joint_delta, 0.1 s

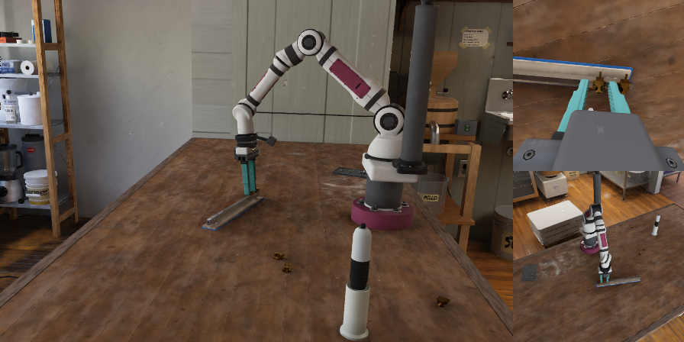R joints 14 44 98 -13 51 -8, 389 -98 42, -10 3 -99, -34 -94 0, 29. Camera 251 1308 470, 8 -96 -25, -100 -9 2

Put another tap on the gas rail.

R500483501495518494500
